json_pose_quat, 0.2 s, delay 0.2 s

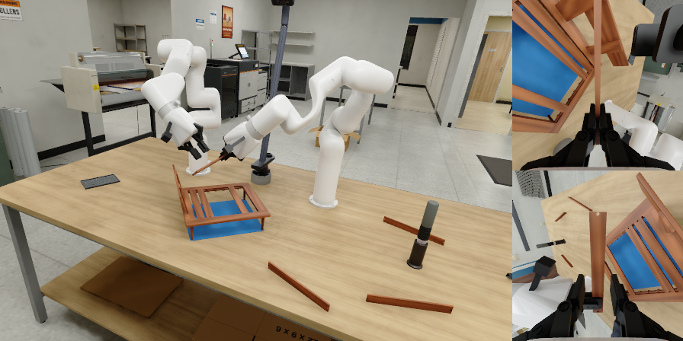R 468 -44 292, 0 71 -71, 0 -71 -71, 36. L 378 12 257, 0 -71 -71, 0 -71 71, 4. Camera 1315 540 646, -85 -37 -38, -42 91 5
{"right": {"position": [0.468, -0.044, 0.292], "rotation": [0.382, -0.924, 0.000, 0.002], "gripper": 0.036}, "left": {"position": [0.378, 0.012, 0.257], "rotation": [0.383, 0.924, 0.000, -0.001], "gripper": 0.004}}

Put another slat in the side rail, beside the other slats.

{"right": {"position": [0.467, -0.035, 0.283]}, "left": {"gripper": 0.000}}
